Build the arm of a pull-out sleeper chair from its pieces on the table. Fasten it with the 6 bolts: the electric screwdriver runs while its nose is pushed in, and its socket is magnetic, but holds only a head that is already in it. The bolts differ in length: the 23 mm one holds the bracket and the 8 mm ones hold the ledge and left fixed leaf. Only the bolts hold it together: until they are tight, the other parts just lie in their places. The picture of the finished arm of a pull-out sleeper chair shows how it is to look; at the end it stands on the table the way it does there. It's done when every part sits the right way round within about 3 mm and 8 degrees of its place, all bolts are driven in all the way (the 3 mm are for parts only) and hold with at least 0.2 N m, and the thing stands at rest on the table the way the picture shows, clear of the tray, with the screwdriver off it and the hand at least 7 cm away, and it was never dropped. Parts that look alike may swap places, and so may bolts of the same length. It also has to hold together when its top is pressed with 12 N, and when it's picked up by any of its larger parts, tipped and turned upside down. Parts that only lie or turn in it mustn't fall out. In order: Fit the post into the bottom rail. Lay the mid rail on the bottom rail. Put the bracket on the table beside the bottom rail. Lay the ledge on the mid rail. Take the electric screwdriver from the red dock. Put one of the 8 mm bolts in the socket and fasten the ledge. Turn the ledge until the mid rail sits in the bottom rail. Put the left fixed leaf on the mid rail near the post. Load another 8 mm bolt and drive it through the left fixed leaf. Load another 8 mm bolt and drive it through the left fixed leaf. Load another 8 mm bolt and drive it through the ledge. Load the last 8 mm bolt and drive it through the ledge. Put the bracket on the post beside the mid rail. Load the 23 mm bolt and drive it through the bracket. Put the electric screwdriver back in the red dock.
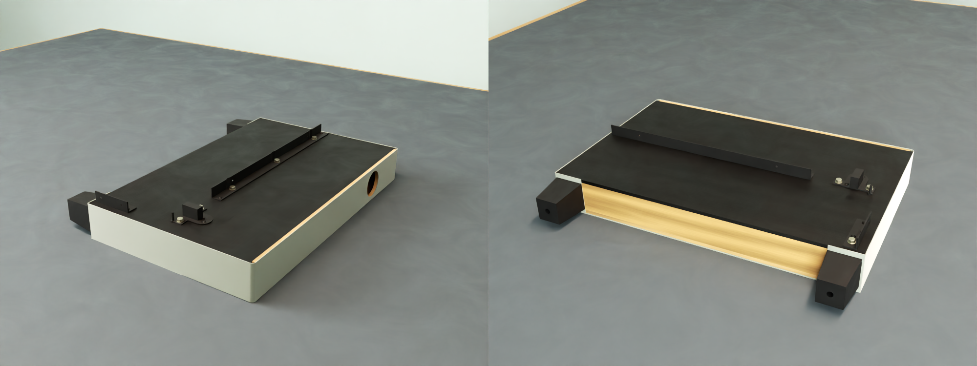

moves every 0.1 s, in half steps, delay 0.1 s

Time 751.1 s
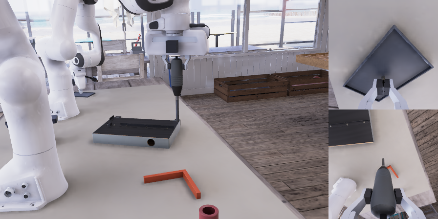C518 R510543483500600500594500466037e404455438 L366616709500600500541500409002e393471657

L569478481481522487500
L591486479477528486500
L599488479474532483500
L602490476472534482500
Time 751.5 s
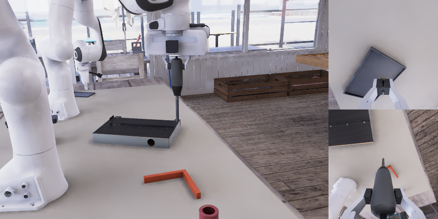C518 R510543483500600500594500466037e404455438 L379611706507599488527487405002e392466649

L598490473472532480500
L598488468474532481500
L596488466472532480500
L593490461472532480500
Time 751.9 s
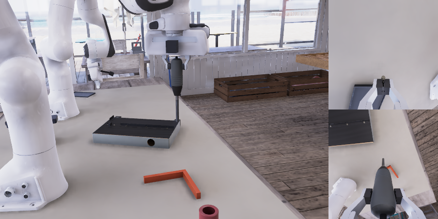C518 R510543483500600500594500466037e404455438 L400609700513593466500466406002e395466647

L591490454472532480500
L588488449472532480500
L587488445472532482500
L583490437472532482500
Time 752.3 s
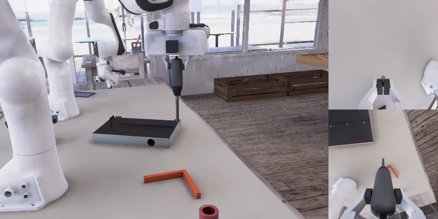C518 R510543483500600500594500466037e404455438 L419606691514583445473450418002e399468648

R499498502 L578490432472532480500
R495496511500498500500 L572490430472532480500
R487496525500496500500 L569488427472532480500
R473494549500494500500 L566488424472532482500
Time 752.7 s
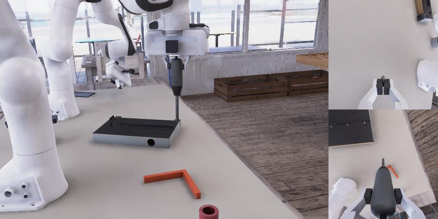C518 R509543484500600500594500466037e404455438 L435604677508569428449441438002e405471648

R460492570500490500500 L563488420470532482500
R454490587500488500500 L558490416470532482500
R453490591502486501500 L554490413472532480500
R451492590502486501500 L547490409472530482500
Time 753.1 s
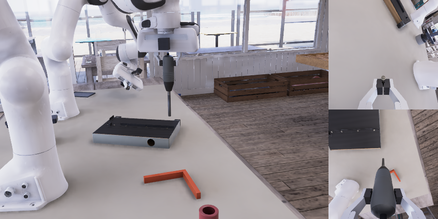C518 R502542498500600500596500472037e403455439 L448601660496552415429439466002e412475648

R451492590502486501500 L539490407472530482500
R449492590502488501500 L534490405472532482500
R450490588502488501500 L530488404472532482500
R449488590502488501500 L524488403472532482500
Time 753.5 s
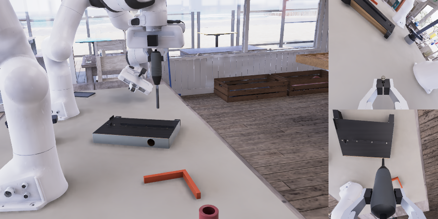C518 R492541517500600500598500482037e404455441 L456599641481536409416445496002e419479647

R449490590502486501500 L518488403472532482500
R448490592502486501500 L510488399473532485500
R450492592502486501500 L504490400473532485500
R450492592502486501500 L500490401474532483500
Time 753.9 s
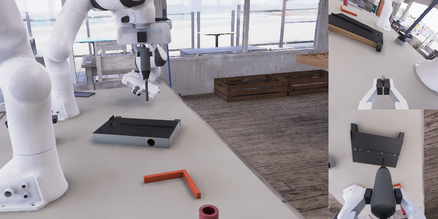C518 R482539533500600501599500490037e407456446 L460597623464523409413457524002e425483643

R451492590502488501500 L495490403474532483500
R451490590502488499500 L489490402474532483500
R451492590502486499500 L485490401473532485500
R451492590502486501500 L487488403473530485500
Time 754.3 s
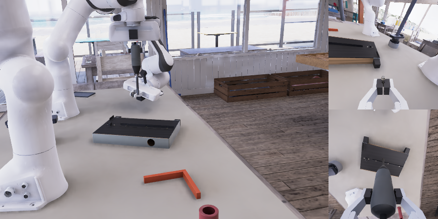C518 R470537555500600502600500500037e413457453 L459594599443510418419478554002e430486638

R451492588502488501500 L486490411475528485500
R456496579502490501500 L489492433483522487500
R462502564502490501500 L493496455488514493500
R477512539 L499498479495506497500
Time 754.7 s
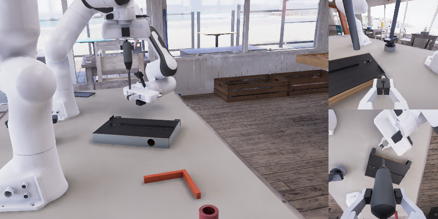C518 R460536574500600502600500509037e420459462 L456592581428504431431497572002e434489631

R489520518
R499518504 L500500500500500500500
R500512500
R500504500500498500500
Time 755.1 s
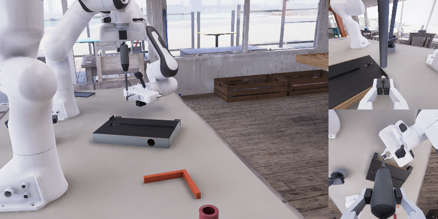C518 R457540579499600503599500512037e422461465 L456592578426503433433500574002e435489630

hold
R501500498500500500500
hold
hold
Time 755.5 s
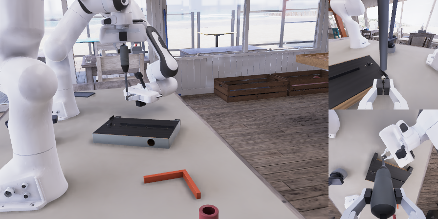C518 R457541579499600503599500513037e423461466 L456592578426503433433500574002e435490630

R500496500
hold
hold
hold
hold
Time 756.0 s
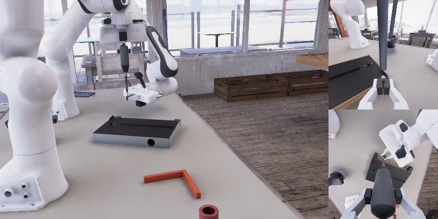C518 R457541579499600503599500513037e423461466 L456592578426503433433500574002e435490630

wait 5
R500500500
R500504500
R500506500
R500508500
R500508500
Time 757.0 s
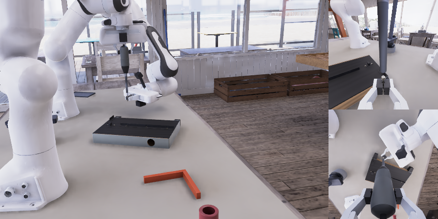C518 R457542579499600503599500513037e423461466 L456592578426503433433500574002e435490630

R500508500
R500506500 L500498500
R499504502
R499504502
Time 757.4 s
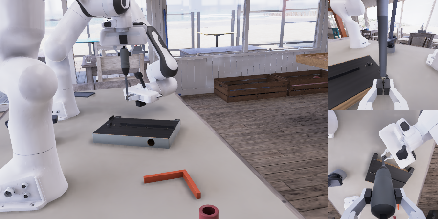C518 R457544579499600503599500513037e423462466 L456592578426503433433500574002e435490630

R500504500
hold
R500502500
R500504500
R500506500
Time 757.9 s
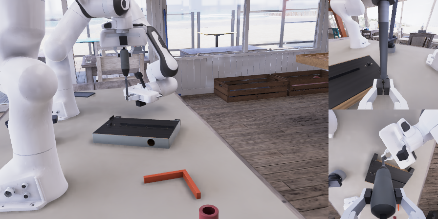C518 R457545579499600503599500513037e424462467 L456592578426503433433500574002e435489630

hold
L500498500
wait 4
R501506498
R501508498
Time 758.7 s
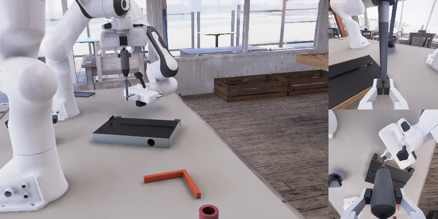C518 R457545579499600503599500513037e424462467 L456592578426503433433500574002e435490630

R500510500
R500510500
R501512498
hold
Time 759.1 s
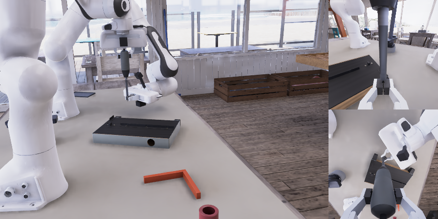C518 R457546579499600503599500513037e424462467 L456592578426503433433500574002e435490630

L500498500500500500490
hold
R500504500500496500500 L500496500
R498500499500488500500
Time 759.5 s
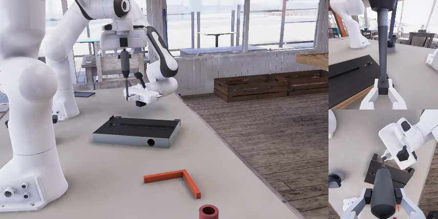C518 R457547579499600503599500513037e424462467 L456593578426504433433500574000e435490630

R500498500500482500500
R501500498500482500500
R501500498500486500500
hold
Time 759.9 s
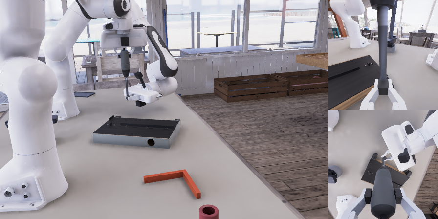C518 R457546579499600503597500525037e424462467 L456592578426503433433500574000e435489630

R500502500
hold
hold
hold
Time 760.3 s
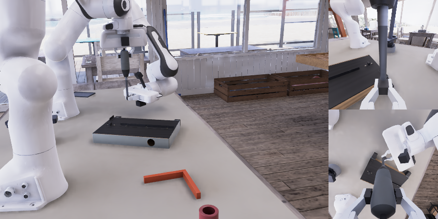C518 R457546579499600503596500526037e424462467 L456592578426503433433500574000e435489630

R500500500
L500500500500500500515
R500500500
hold
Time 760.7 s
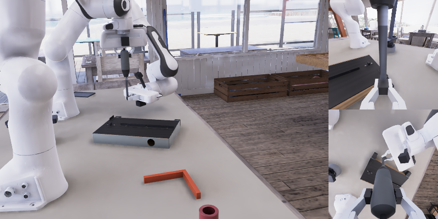C518 R457546579499600503596500526037e424462467 L456592578426504433433500574005e435489630

hold
hold
L500500500
R500496500
hold
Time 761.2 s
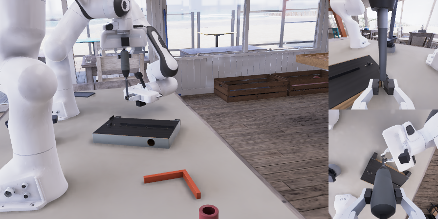C518 R457546579499600503596500526037e424462467 L456592578426503433433500574015e435489630

hold
R500496500
R500494500
R500492500
R500492500
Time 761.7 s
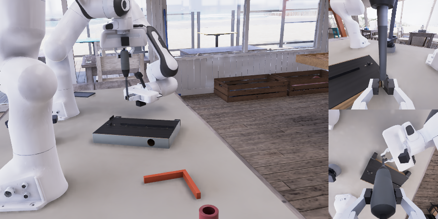C518 R457546579499600503596500526037e424462467 L456592578426503433433500574015e435489630

R500490500
R500490500
R500486500
R500484500
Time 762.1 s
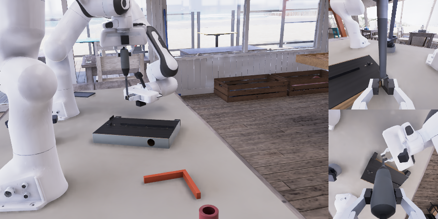C518 R457544579499600503596500526037e424462466 L456592578426503433433500574015e435489630

R499484502
R499486502
R500486500
R499482498
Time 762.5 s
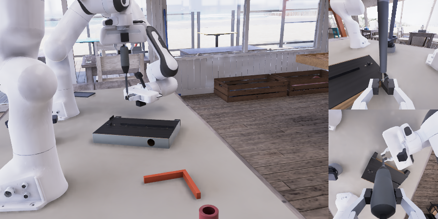C518 R457542579499600503597500526037e423461466 L456592578426503433433500574015e435489630

R501482498
R500484500
R500490500
hold
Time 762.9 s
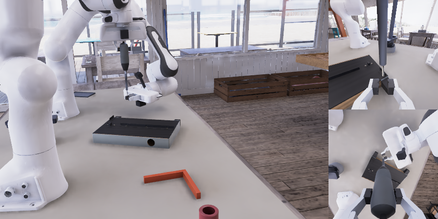C518 R457538579499600503597500526037e422461465 L456592578426503433433500574015e435489630

R500496500
hold
hold
hold
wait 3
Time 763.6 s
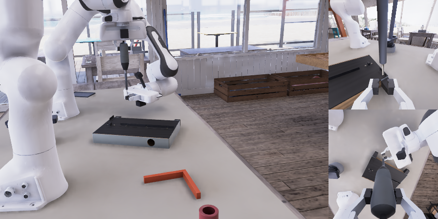C518 R457538579499600503596500526037e422461465 L456592578426503433433500574015e435489630

hold
hold
hold
hold
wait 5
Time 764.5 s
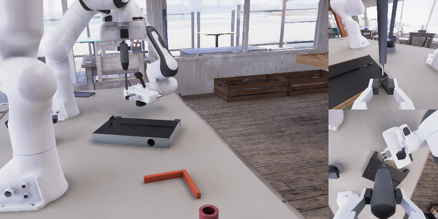C518 R457538579499600503596500526037e422461465 L456592578426503433433500574015e435489630

hold
hold
hold
hold
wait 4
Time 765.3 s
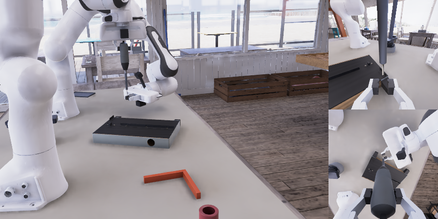C518 R457538579499600503596500526037e422461465 L456592578426503433433500574015e435489630

hold
hold
hold
hold
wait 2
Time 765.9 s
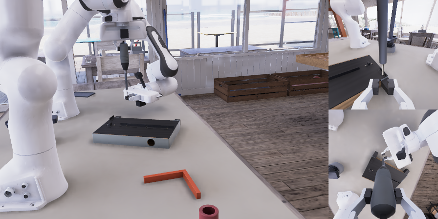C518 R457538579499600503596500526037e422461465 L456592578426503433433500574015e435489630

hold
hold
hold
hold
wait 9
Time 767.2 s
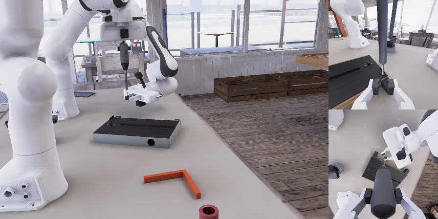C518 R457538579499600503596500526037e422461465 L456592578426503433433500574015e435489630

hold
hold
hold
hold
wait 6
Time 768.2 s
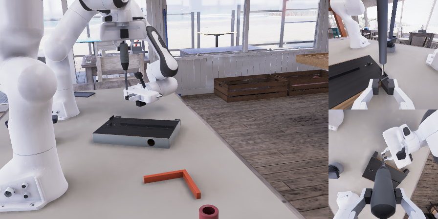C518 R457538579499600503596500526037e422461465 L456592578426503433433500574015e435489630

hold
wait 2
R497496497 L503500503
R490496491 L510500509500500500497
R478498482500506500500 L514504504503498497507
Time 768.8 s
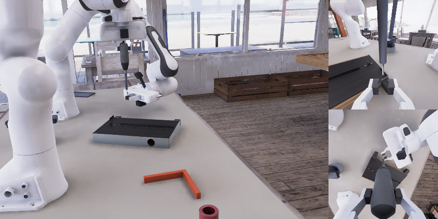C518 R456538578499600503597500526037e422461465 L456592578426503433433500574015e435489630

R467506470500514500500 L513510489511492490506
R460522464500530500500 L505518460519486482506
R460542464500548500500 L492524430528480474500
R462556465498558501500 L483528415531478471506
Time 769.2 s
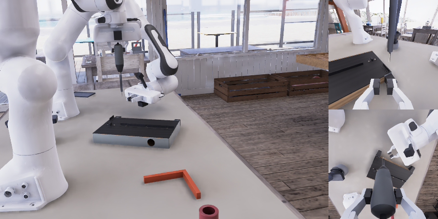C518 R451539574499600503598500519037e416458460 L459594577429510430430499571012e433487628

R464558465500560500500 L483530423530480473500
R472552474500550500500 L489532447524484480497
R482546483500532500500 L493532471514490487500
R492536492498516501500 L497528489
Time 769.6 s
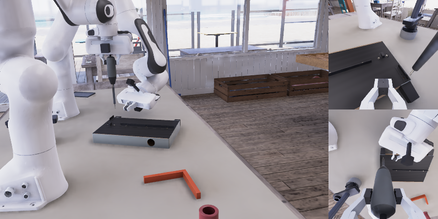C518 R443552566501600504596500473037e412457457 L456601560444537426420500560000e427478619

R495522497 L497520497
R498510501500500500500 L500510500
hold
L500500500
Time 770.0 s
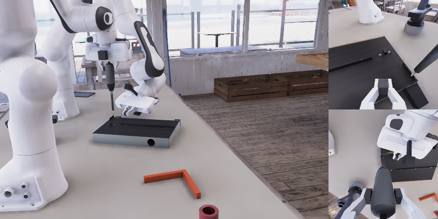C518 R442558565501600503594500466037e414458459 L455605559447540426419500559000e428479618

hold
hold
hold
hold
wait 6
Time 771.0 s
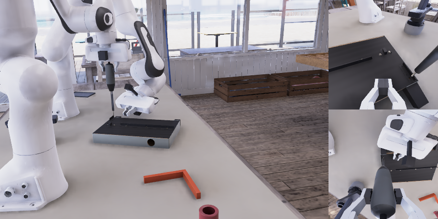C518 R442558565501600503594500466037e414458459 L455605559447540426419500559000e428479618

hold
hold
hold
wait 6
R502498501
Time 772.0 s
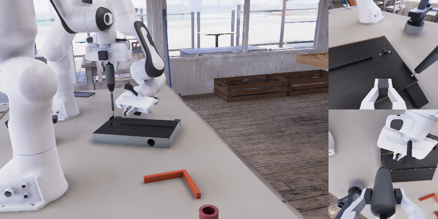C518 R442558565501600503594500466037e414458459 L455605559447540426419500559000e428479618

R502502501
R502504501
R502504501
R500504500
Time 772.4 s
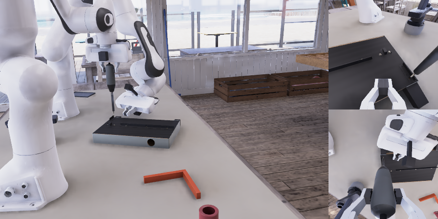C518 R442559565501600503594500466037e414458459 L455605559447540426419500559000e428479618

R500504500
R500502500
R500500500
R500500500
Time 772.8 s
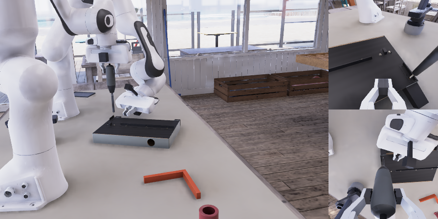C518 R442560565501600503594500466037e415458459 L455605559447540426419500559000e428479618

R500502500
R500502500
R500502500
hold
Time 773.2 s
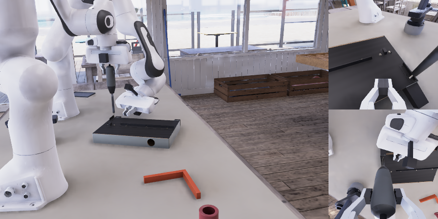C518 R442561565501600503594500466037e415458460 L455605559447540426419500559000e428479618

R500500500
R500500500
R500502500
R500502500
